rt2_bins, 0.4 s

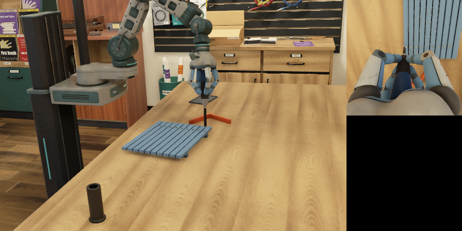R 609 -86 942, 8 -29 -95, -55 78 -29, 24, tips 0 -22 155, 20 0 155, 0 21 155, -21 0 155. Base. Camera 994 -1666 1400, -30 90 -32, 95 30 -5

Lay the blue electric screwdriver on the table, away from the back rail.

0 138 156 136 152 100 77 240 128 128 128 128 128 128 128 128 129 128 128 128 128 128 128
